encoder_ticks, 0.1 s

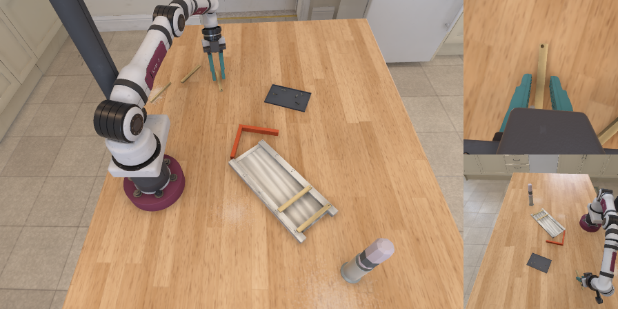R joints -76 74 42 -42 101 125, 161 454 786, 8 -37 -93, -98 -21 0, 24. Camera 282 -392 1489, -7 57 -82, 100 3 -6
1189,2887,2524,1575,3203,3465,24

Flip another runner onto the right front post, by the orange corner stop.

1188,2894,2534,1585,3180,3478,24
